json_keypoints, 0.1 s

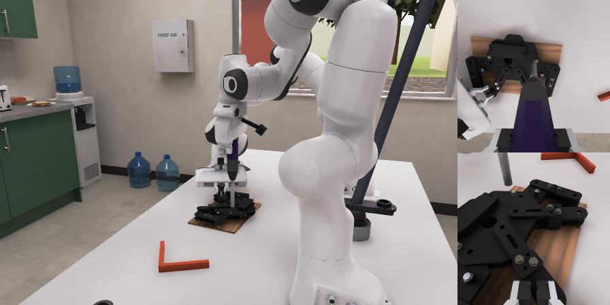R 475 -92 49, -31 84 -45, 94 34 0, 5. L 382 43 259, 2 -1 -100, 0 100 -1, 34. Camera 17 1081 545, 33 -91 -26, -94 -34 -1
{"right": {"points": [511.6, -192.7, 102.9, 463.3, -96.2, 48.9, 486.6, -87.7, 48.9]}, "left": {"points": [378.8, 43.9, 379.0, 381.7, 70.0, 258.8, 381.6, 16.4, 259.1]}}

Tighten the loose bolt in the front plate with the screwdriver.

{"right": {"points": [511.3, -192.6, 101.2, 461.8, -96.7, 47.0, 487.5, -87.3, 46.9]}, "left": {"points": [375.5, 13.0, 386.0, 378.2, 34.4, 265.9, 378.1, -9.6, 266.1]}}
